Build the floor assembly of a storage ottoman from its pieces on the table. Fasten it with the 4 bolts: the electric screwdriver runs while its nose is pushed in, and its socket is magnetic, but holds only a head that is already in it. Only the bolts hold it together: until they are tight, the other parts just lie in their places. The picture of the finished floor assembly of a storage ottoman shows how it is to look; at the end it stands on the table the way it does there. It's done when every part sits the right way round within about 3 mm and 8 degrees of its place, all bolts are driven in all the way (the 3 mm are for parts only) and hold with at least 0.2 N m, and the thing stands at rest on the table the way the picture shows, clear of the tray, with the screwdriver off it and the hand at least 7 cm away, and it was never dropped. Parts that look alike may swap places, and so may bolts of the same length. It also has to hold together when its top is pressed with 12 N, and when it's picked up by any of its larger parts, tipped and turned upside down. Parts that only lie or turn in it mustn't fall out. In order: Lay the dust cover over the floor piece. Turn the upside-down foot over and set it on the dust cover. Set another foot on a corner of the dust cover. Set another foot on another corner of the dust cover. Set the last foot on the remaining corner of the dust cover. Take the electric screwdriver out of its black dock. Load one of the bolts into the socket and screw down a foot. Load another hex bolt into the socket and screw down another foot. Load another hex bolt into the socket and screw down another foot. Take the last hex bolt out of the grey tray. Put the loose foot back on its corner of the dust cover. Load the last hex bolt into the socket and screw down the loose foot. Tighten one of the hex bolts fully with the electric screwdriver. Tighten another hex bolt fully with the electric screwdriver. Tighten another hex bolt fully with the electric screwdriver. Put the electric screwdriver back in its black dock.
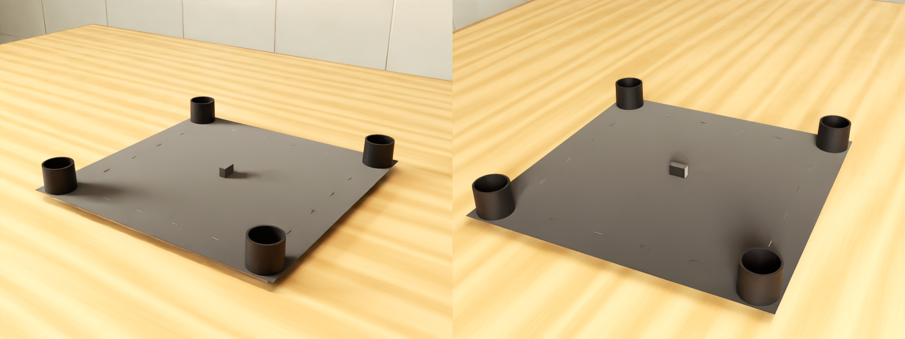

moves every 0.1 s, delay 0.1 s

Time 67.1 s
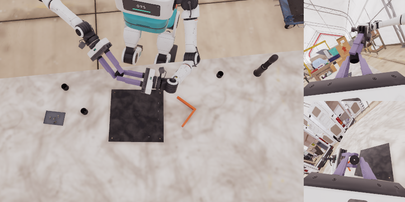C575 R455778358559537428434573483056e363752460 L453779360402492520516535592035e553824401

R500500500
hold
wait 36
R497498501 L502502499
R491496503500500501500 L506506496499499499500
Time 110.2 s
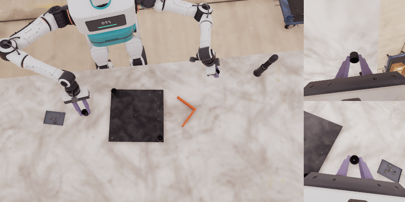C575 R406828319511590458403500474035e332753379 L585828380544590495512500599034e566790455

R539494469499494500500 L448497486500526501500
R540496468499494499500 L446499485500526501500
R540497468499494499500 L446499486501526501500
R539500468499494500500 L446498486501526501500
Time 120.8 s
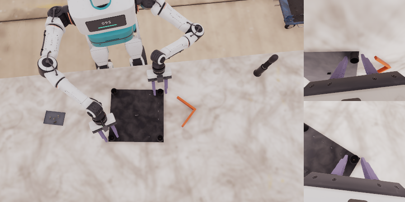C575 R439839288517590460408500460053e372766364 L508840354506590457599500515054e555802431

R498480501 L501480500500501499500
R495471502501501500492 L503472502501502498504
R482472509502503500500 L517470505503505494500
R467480518504506500484 L534473508506509489503
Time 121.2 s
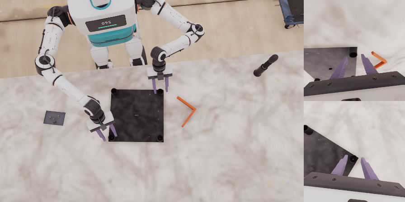C575 R436828290516590461407500462053e368760365 L511828355509591458599495511058e556797429

R456490524505507500500 L545479511508513485500e513472513
R452498527506508500478 L550486514509514483500
R451503528506508500500 L553491515509515482500
R452505528507508501472 L554493514510515483503
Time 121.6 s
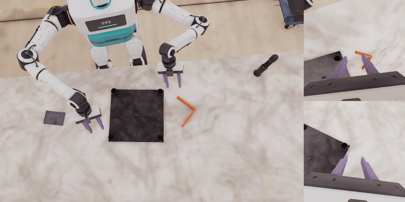C575 R418825300513593465404503472053e353756369 L529822359521592466596475491057e560789434

R452505528507509501500 L554492514511515483500
R452505528506509501478e464497519 L554492514512515483505
R451505527506508501500 L553492514513515484500e506488517
R452505527506508501497 L554491514513515484500
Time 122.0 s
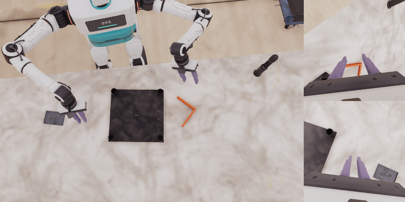C575 R398827312508595471401504484021e336755376 L553818365537589474582456464062e564784442

R452505527506509502500 L553491514514515484500
R452505528506509502497 L552492514515514485500
R453505527506508502500 L552491513516513486500
R453505527506508502500 L551491514517513486503
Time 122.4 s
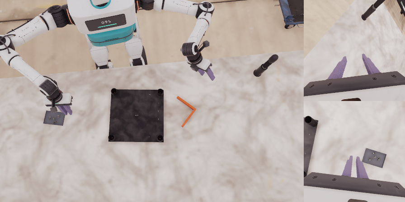C575 R374829325503598479400503499015e317758390 L579814372553583485558451435062e566780450

R457504525506508502500 L551491513517513487500
R462503522505507502497 L551491513518513487500
R471503516503506501500 L552491513519513488500
R481502510502504501500 L552491513519512489500
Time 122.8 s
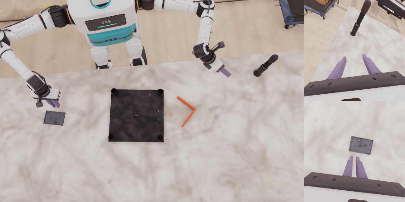C575 R359830334500599484400501508012e309762398 L599811377565576494537461416065e567779453

R490501505 L552491514519511489500
R497500502 L553491513520511489500
L553493511518510490500
R500500500501500500500 L552495510516509491500
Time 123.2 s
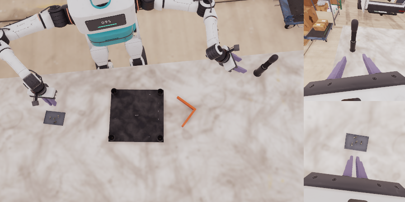C575 R356831336499599486401500511012e307764402 L625807384576564504516487402065e567778455

L547499509513507493500
L541503506508505495500
L530504503504503497500
L519504501
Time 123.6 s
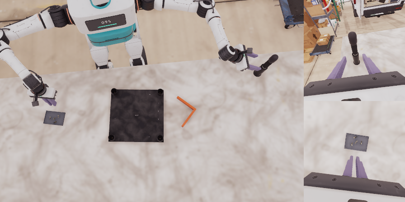C575 R356831336499599486401500511012e307764401 L642807387581558507509500400065e567778454

L509503499
hold
hold
hold
hold
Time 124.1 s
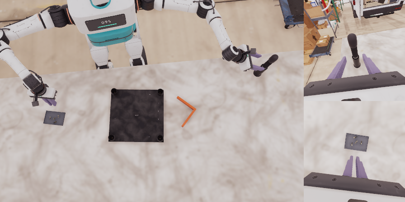C575 R356831336499599486401500511012e307764401 L646808387582557506508500400065e567778454

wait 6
L503501499
L508503499
L515505499
L523506500
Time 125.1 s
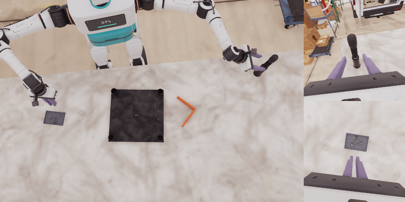C575 R356831336499599486401500511012e307764401 L648809387582558507508500400065e567779452

L526506500
L524505501
L519503501
L515502501
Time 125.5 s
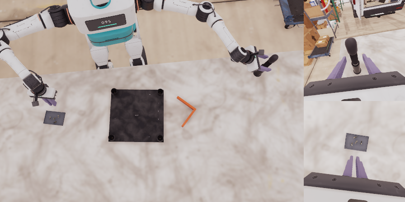C575 R356831336499599486401500511012e307764401 L659811387581558507508501400065e565779447

L509501500
hold
hold
L500500500500500499460
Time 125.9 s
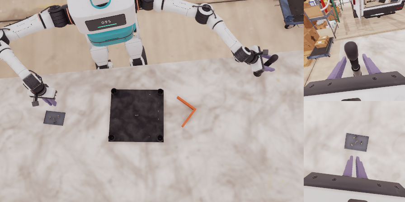C575 R356831336499599486401500511012e307764401 L662811387581558507508500400065e565779445

L500500500500500500460
L500500500500500500460
hold
L500500500500500500460
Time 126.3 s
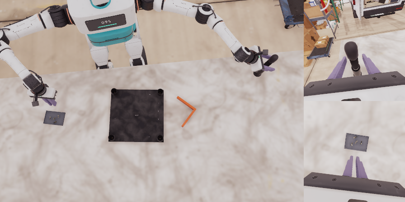C575 R356831336499599486401500511012e307764401 L662811387582557506508500400053e565779445

L500500500500500500469
hold
hold
hold
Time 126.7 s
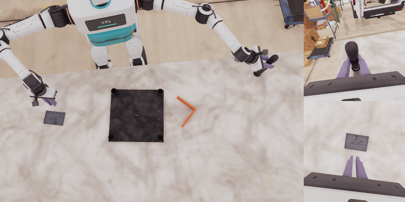C575 R356831336499599486401500511012e307764401 L662811387582557507508500400029e565779446

hold
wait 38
R500500499500499500500 L500499499
R500500498500493500500 L500494499
R499500497500488500500 L500484499
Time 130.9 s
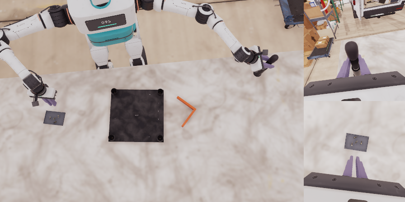C575 R356830335499599486400500506012e307764401 L662811387582557507508501400029e565779445

R498500496501484500500 L500470500
R498499495501480501500 L500461502
R498499494501475501500 L500456501
R498499494501471500500 L498455500
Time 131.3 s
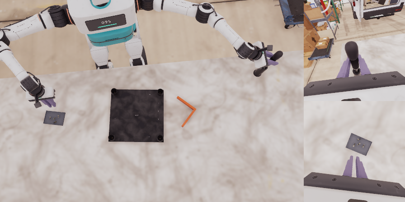C575 R355830334501599488402499481012e307764401 L662798387581558506508500400029e565775444

R497500493501469500500 L490456496500502499500
R497499493501468501500 L479462490500505499500
R498498493501468501500e505495494 L466475485500509500500
R497499493501468501500 L456488480500512500500
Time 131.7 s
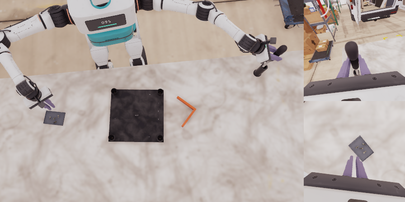C575 R354830331506599492421499439012e308764399 L656781384582557502502500400029e564769443

R497499493500468501500 L451496478500512500500
R497500494500468501500 L450499478500512500500
R497499493500468501500 L449500478500513500500
R497498493500468502503 L449501478501513501500
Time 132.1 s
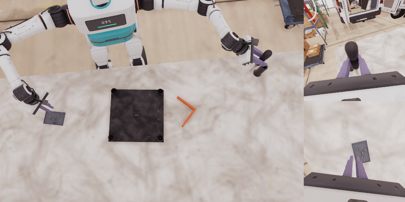C575 R353830328507600496459499409012e310763396 L634779375581556486483500401029e566771451

R496499494501468502500 L450501478501513501500
R496499493500468501500e508495492 L449501477500513501500
R497499493500468501500 L449501478500513501500
R497498493499468502497 L448501478500513501500e499497497
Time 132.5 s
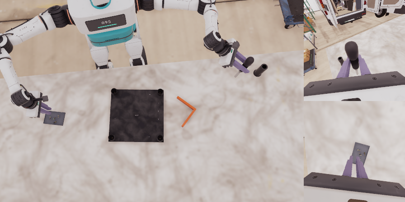C575 R351829324506600500506499400015e314762393 L612779365577557471464500407029e567772453

R496500493499469502500 L447501477500513500500
R496500492499469501500 L446500477500513500500
R496499492499468501500 L447500477500513501500
R496499493499468502500 L448500478500513501500
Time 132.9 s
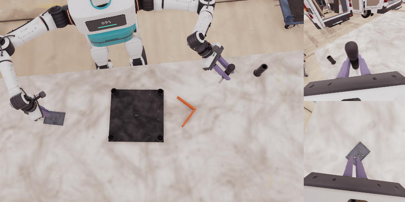C575 R350829321504600501552499414010e316762389 L589779356570557456447501415029e566772451

R496499493499468502500 L448500478500513500500
R496501492499468501500e505498495 L448500478500514500500
R496504492499468501500 L448499479500514500500
R497508492499470501500 L448499479500513500500
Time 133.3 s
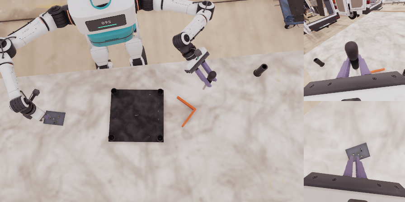C575 R348829317501600501589500454010e319762386 L564779345558557442429501430029e564770442

R497518493499474501500 L448500479500513501500
R498524495499480500500 L448499479500513501500
R499520498499489500500 L448498479500513500500
R499513499 L448498479500513500500
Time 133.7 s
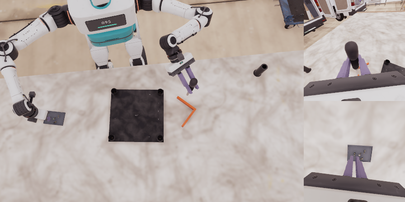C575 R347836315500600501598500482010e320765385 L544779337547558433418500443029e560770434

R499507500 L448499480499513500500
L447499481499513500500
L447499481500513500500
L448499480500513500500
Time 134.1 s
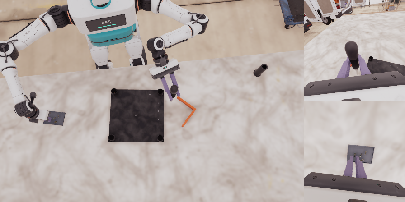C575 R347839315500600500599500483010e320766385 L520779328533557425408500460029e554768423

L448499480500513500500
L450499481500513500500
L454499484499512500500
L462499487499510500500
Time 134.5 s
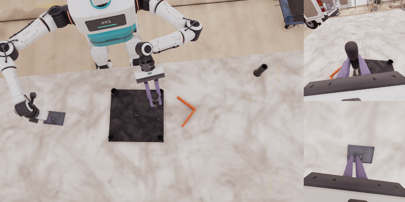C575 R347839315500600500598500483010e320766385 L496779319517557420402501480029e544767411

L474499491500507500500
L485499495500504500500
L494499498
hold
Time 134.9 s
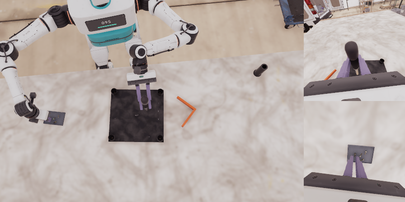C575 R347839315500600500598500483010e320766385 L488779316511557419401501487029e540767408

hold
L500499501
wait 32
R500502500
R500506500
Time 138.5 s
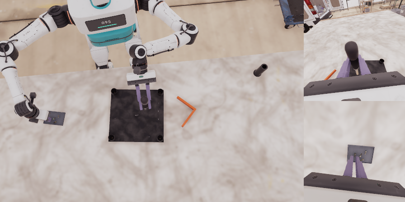C575 R347839315500600500598500483010e320766385 L488779316511557419401501487029e540767408

R500510500
R500511500
R500510500
R500506500
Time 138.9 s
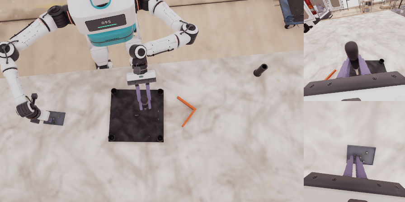C575 R347844315500600500598500483010e320768384 L488779316511557419401501487029e540767408

R500503501
hold
hold
R500501500500500500490
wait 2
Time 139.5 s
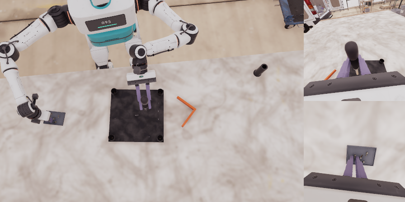C575 R347844315500600500598500483010e320768385 L488779316511557419401501487029e540767408

hold
hold
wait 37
R500499500
R500495500
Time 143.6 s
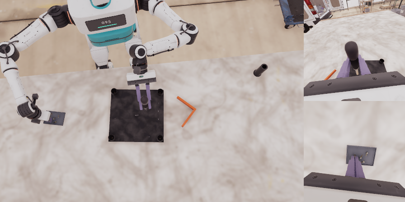C575 R347844315500600500598500483003e320768385 L488779316511557419401501487029e540767408

R501487500
R505476501501501498500e501489500
R514470501502504496500 Le500503499
R530472502504508491500
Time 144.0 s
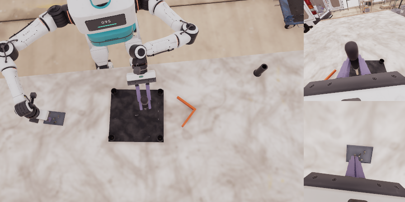C575 R350835315503600501598497480003e320764384 L488779316511557419401501487029e540767408

R544480504507512487500
R551487504508514485500e513498490
R555495503508515484500
R555497502508515483500
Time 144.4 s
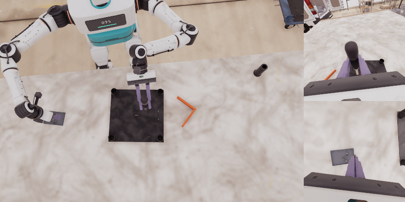C575 R368829316522597508591483463003e324764381 L488779316511557419401501487029e540768408

R555498502508515483500
R555497502508515483500
R555496502509514483500e506508494
R555496502510514484500
